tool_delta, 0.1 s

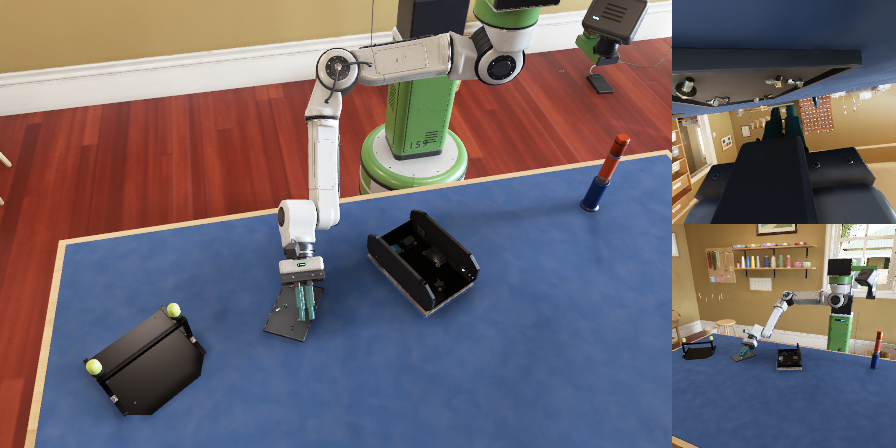R -64 1020 627, 12 47 -88, 99 0 14, 9. Base. Camera 1819, 0 75 66, 100 0 0

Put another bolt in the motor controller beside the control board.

R505501503500500500501 B500500500
